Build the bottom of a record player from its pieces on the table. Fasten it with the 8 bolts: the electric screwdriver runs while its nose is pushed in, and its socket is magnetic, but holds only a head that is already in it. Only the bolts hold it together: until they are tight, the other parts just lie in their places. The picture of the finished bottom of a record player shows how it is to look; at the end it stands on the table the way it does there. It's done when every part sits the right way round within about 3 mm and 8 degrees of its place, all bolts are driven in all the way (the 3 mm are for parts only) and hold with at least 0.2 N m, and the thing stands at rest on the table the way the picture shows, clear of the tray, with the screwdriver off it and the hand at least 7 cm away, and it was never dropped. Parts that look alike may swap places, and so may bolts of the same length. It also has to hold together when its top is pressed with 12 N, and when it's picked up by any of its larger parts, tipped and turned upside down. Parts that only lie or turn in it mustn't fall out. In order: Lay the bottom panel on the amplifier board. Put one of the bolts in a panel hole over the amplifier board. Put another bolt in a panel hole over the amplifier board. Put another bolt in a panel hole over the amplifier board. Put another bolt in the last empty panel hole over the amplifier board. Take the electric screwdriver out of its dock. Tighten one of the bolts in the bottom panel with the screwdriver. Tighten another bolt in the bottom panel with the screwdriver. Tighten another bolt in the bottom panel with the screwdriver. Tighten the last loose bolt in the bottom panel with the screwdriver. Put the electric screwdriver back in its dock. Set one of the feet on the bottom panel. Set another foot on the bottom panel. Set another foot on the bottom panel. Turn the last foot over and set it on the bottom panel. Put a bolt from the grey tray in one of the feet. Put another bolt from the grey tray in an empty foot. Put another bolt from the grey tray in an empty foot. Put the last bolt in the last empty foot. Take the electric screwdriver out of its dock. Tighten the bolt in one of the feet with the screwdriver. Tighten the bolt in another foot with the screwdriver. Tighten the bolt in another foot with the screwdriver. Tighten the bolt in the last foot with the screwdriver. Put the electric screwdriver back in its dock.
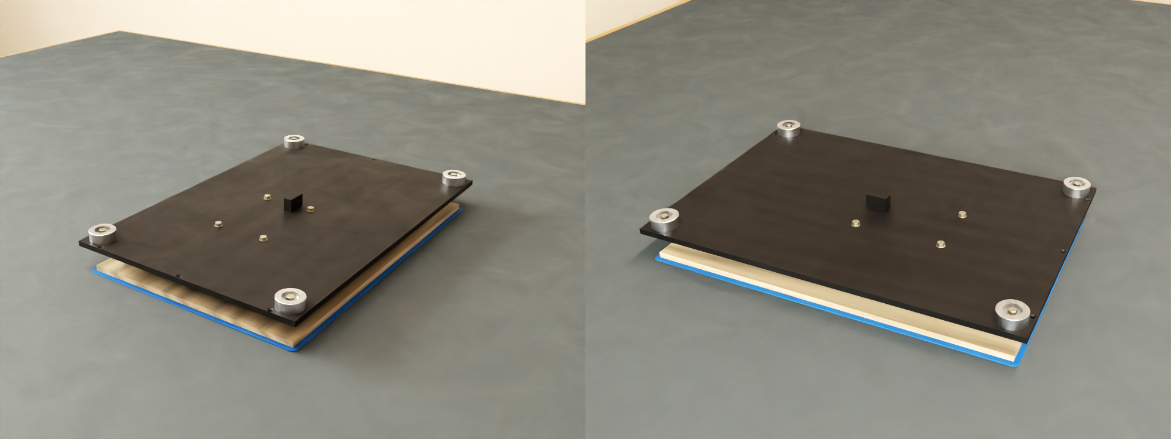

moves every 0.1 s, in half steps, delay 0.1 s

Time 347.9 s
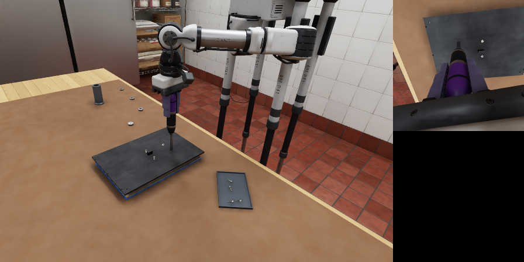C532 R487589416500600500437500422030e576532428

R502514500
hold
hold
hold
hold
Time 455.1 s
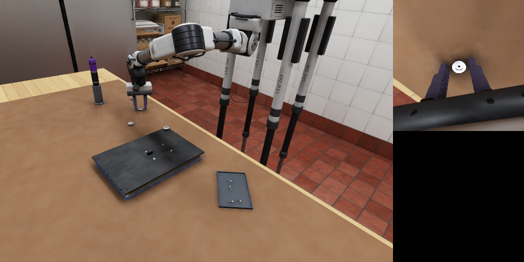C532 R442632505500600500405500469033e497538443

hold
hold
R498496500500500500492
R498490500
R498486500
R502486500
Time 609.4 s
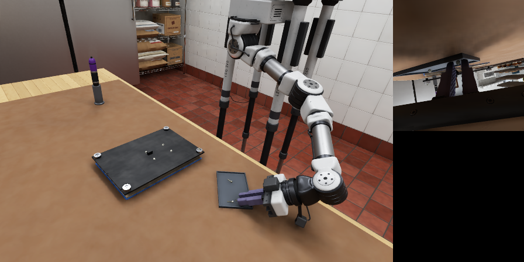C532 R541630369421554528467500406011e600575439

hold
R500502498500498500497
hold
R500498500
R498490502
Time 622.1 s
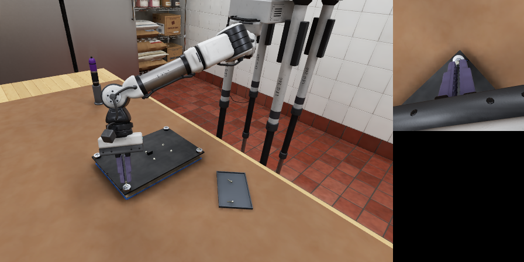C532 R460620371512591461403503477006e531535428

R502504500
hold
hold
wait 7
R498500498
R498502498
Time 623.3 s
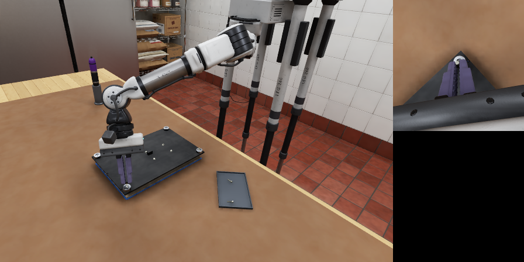C532 R461620370512591461403503477006e531535427

hold
R500504500
hold
R498504500
hold
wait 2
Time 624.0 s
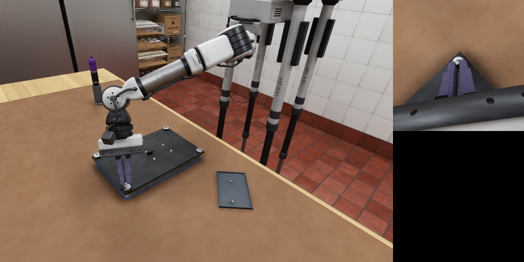C532 R460621370512591461403503477006e530535427

hold
R500504500500500500500
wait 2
R500502500
R500500500
R500498500
R500496502
R502496502
R502502502
hold
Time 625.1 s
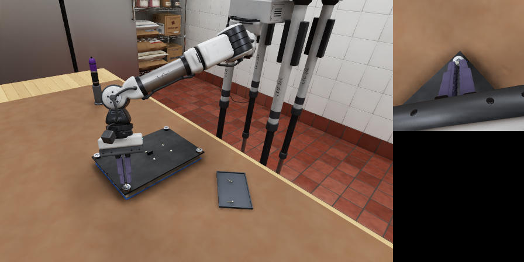C532 R460620370512591461403503477006e531535428

R500506500
hold
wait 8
R500504498
R498506498
hold
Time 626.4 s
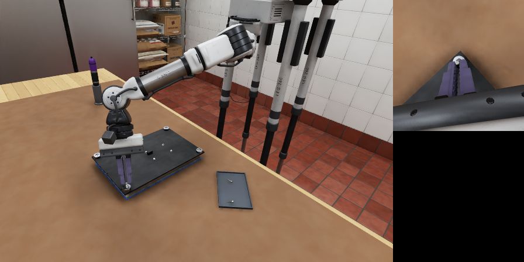C532 R460621370512591460403503477006e531535427

R500506500
hold
hold
R500500500
hold
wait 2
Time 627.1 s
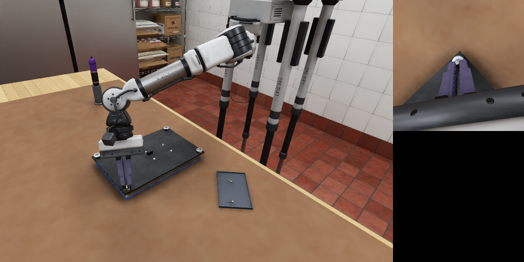C532 R460622370512591461403503477006e530536427

hold
hold
R498502500
hold
R500502500500500500505
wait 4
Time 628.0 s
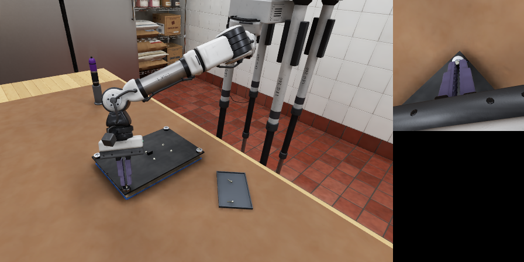C532 R460622370512591461403503477010e530536427

hold
hold
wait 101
R500496500
R502486500
R512474503504498500503
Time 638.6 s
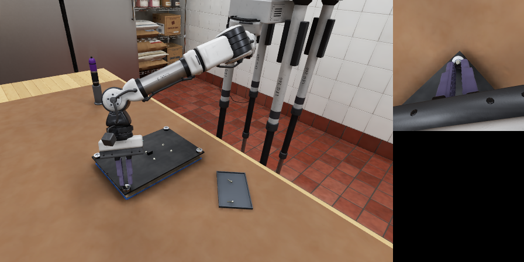C532 R460622370512591461403503477011e530536427

R528464506514496503500
R547466510526492506500
R571478514537488511500
R589492517547486514500
R603500521553484516500
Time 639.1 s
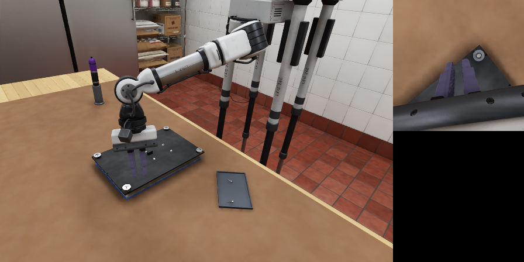C532 R472614373508598480404502471014e541532426

R608504523554482521500
R614506526554482523500
R614504526554482523500
R610504525554482525500
R606504525552480526500
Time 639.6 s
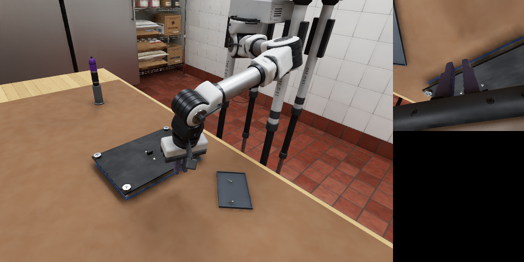C532 R500615379489596527410501457014e568540425

R604502523552480528500
R604498523550482528500
R602496523548482530500e562554523
R595504522542484528500
R579522521534486525500
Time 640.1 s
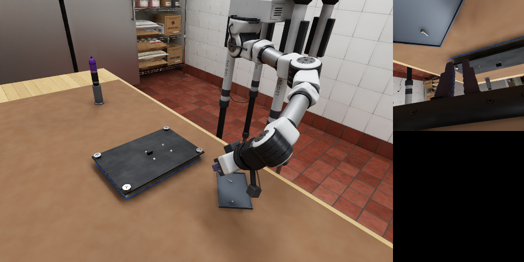C532 R527614385458569559418500443014e589555430

R553544518525492518500
R527556510513496509500
R510552505506498502500
R502536500
R500518500
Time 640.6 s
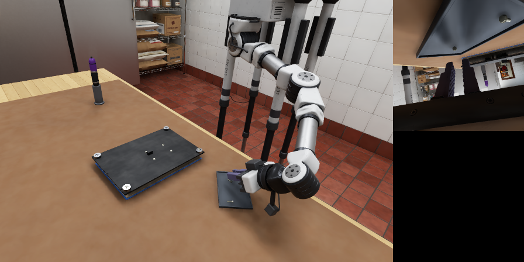C532 R536624389448555565422499438014e593567433

R498506500
R500502500
hold
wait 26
R500502500
R500506500500498500500
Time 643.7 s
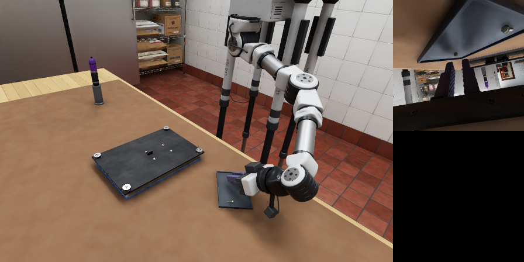C532 R536627389448555565422500438014e592569433

R500512500500496500500
R500518500500494500500
R500518500
R502512500
R502506500
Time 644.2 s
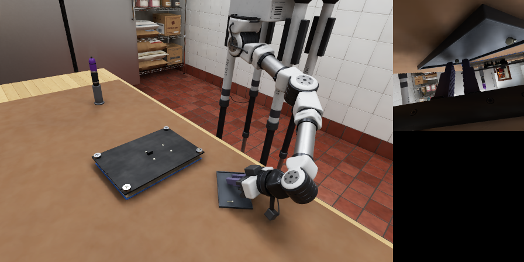C532 R536630389446555564424500435014e592571434

hold
hold
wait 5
R500506500500500498492
hold
hold
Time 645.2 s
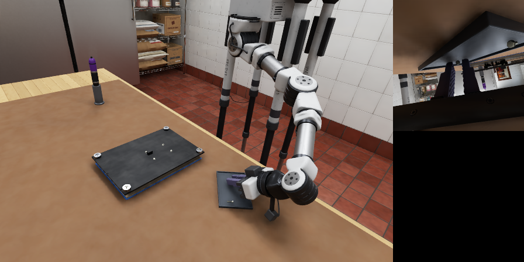C532 R537630388446554564424500435014e592571434

hold
R500500500
R500492498500500500497
R500484498
R500476498
R500480500
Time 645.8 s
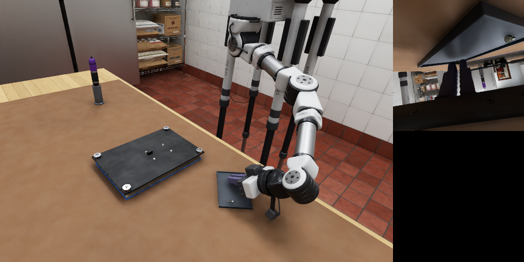C532 R537628388446554564424500435006e592570434

R500490500
hold
hold
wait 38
R496494502498500498500
R492484505496500496500
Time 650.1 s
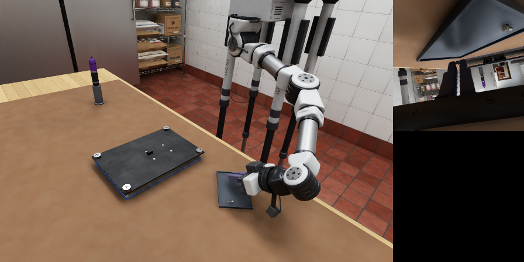C532 R537626388446554564424500435006e593569434

R479462514489502491500
R462446527481504486500
R445450538474506480500
R434468545468506475500e522422506
R426486550464508473500
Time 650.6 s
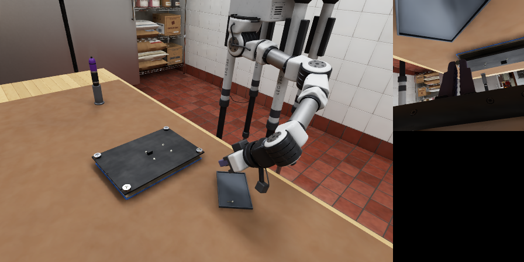C532 R527616394456570556422500438006e600558436

R421498556462508471500
R420504564460508473500
R424502570460508473500
R428500574460508475500
R429496576460506475500
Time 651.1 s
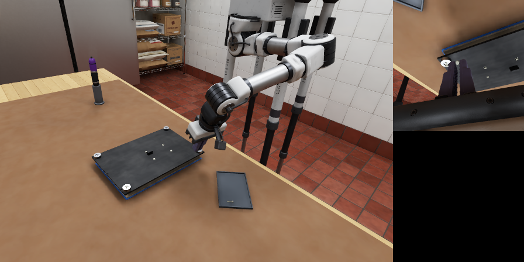C532 R507616410481594529417501444006e596538435

R435498581462506475500e415426487
R441498583462508475500e411464481
R443502588460508475500e402490476
R442502590458506476500e382506472
R442500592460506477500e359500480
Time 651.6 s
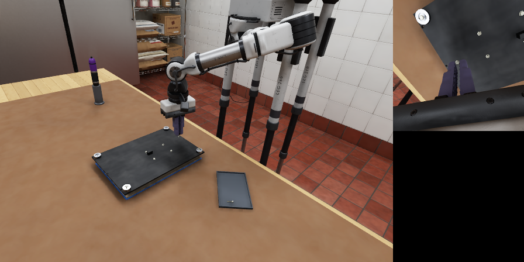C532 R491616432505600495414501449006e575524430

R447494588462506479500
R456494575467506481500e363508503
R467496559473504486500e393528503
R481512537485502493500
R490524519492502497500
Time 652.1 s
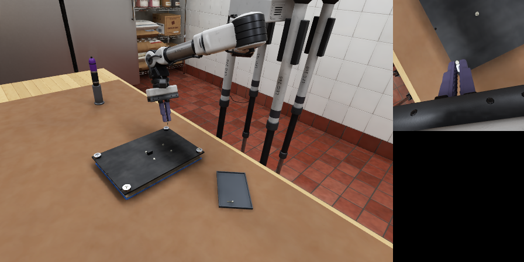C532 R479615451520592465412502453006e541526427

R498526506498500498500
R500520502
hold
hold
hold
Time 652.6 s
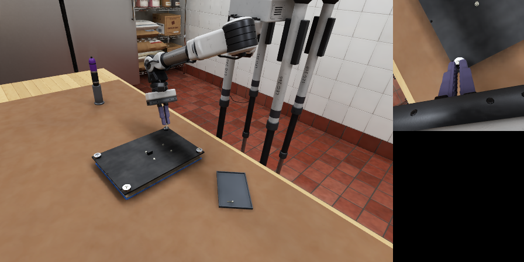C532 R479620452521591464412502453006e535530427

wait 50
R498502500
hold
R498502502
R498502502
hold
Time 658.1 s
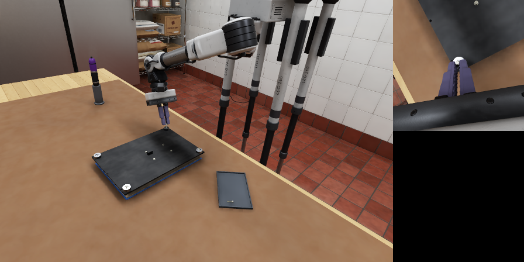C532 R478620453521591464412502453006e534530427

R500502500
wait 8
R498502502
R498504502
R500506500
hold
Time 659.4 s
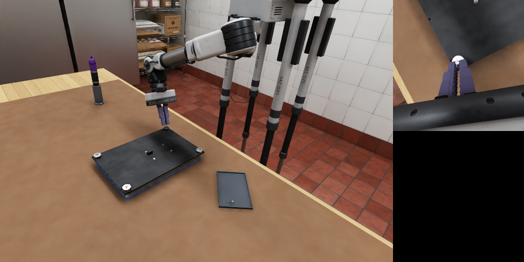C532 R478621453521591464412502453006e534530427

hold
hold
hold
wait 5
R500504500
hold
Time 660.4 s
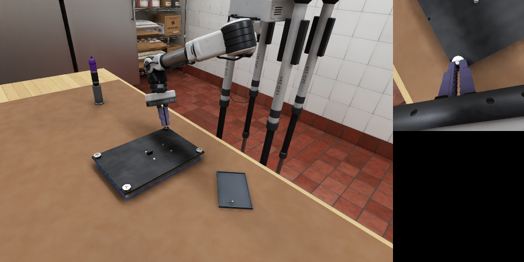C532 R478621453521591464412502453006e534531427

R500506502
R500504502500500500505
hold
hold
hold
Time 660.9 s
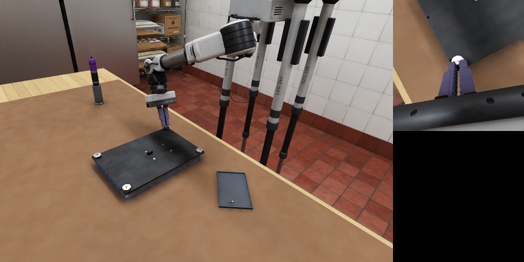C532 R478622453521591464412502453006e533531427

hold
hold
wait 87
R498496498
R498488496500500500489
R505474488500496500500
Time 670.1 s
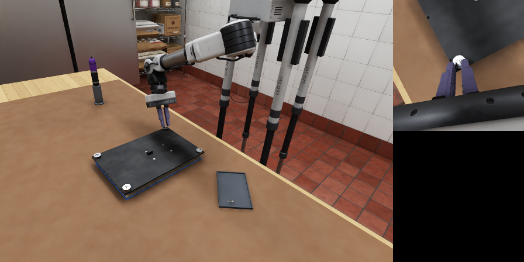C532 R478622453521591464412502453011e533531427

R514462477502492502500
R528464456506486504500
R540480435508482505500
R547492418508476505500
R550496408509472507500
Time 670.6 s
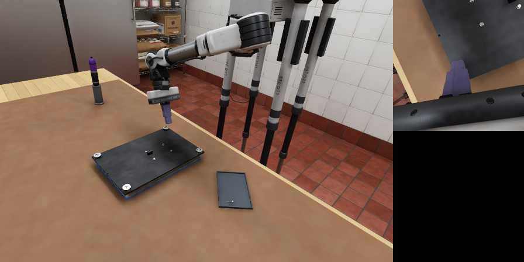C532 R483615444522592469416501445000e546526427

R552498404509472509500
R556498404507472509500
R556498406507472509500
R556498406507472509500
R558500408507472511500
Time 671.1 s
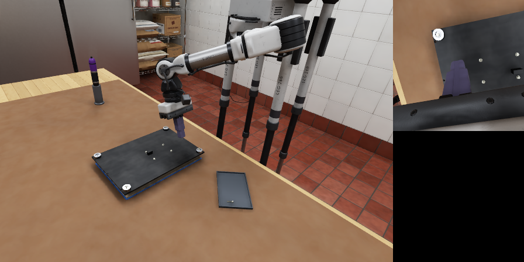C532 R497614420521596482433501426000e569527428

R562500411507472511500e567520512
R561502415505472510500
R563504417505472510500
R561504419505472510500
R561500421503470510500
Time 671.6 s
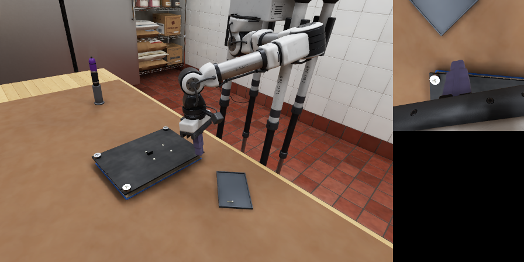C532 R513615397515599493453500412000e586531431

R562498425503470510500
R566500427503472512500
R566502427501472512500
R564504427501472512500
R553518438499476510500
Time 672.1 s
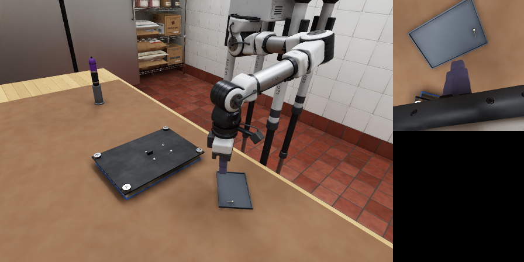C532 R530615378506600499478500402000e595536434

R544538453499482508500
R529554470500490504500
R515556485500494502500
R502546494
R500528500
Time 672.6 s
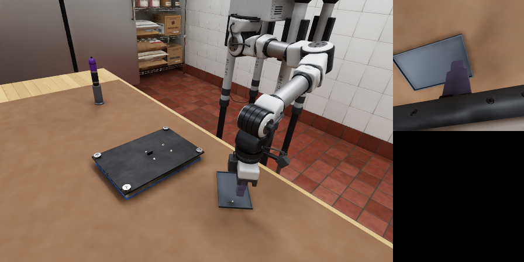C532 R540624367500600500492500400000e597544434

R500512500
R500504500
hold
hold
hold
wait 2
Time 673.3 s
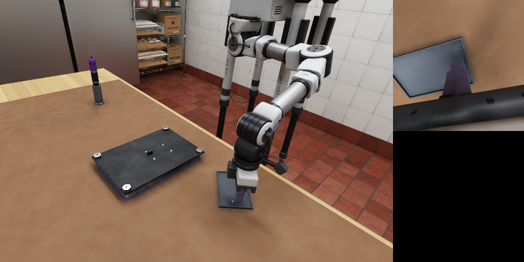C532 R540628367500600499493499400000e597546434

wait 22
R500502500
R500506500
R502510500
R502514502
R500512502
R498508500
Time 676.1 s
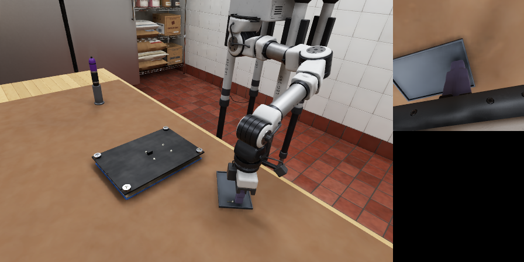C532 R540631367500600499493499400000e597547434

R496504500
R494502501
R486500503
R478500502
R480500502
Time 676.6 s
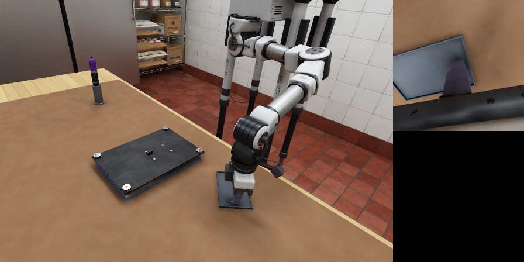C532 R538631367500600499493499400000e596548433

R486500501
R494496500
R498490498
R502486498
R504484500
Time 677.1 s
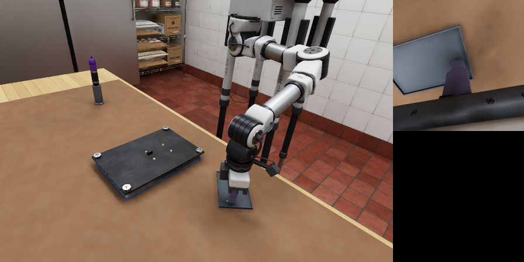C532 R535630367500600499493499400000e594547432

hold
R500496500
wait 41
R500498500500500500514
R500492500500500500511
R498486500
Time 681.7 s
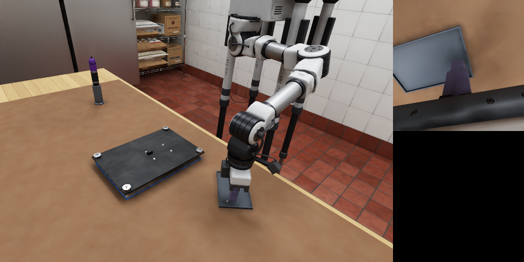C532 R536628367500600499493499400000e594546433

R498482500501500508500
R496484502502500518500
R496492502503500534500
R494498501504500548500
R494500500505500557500
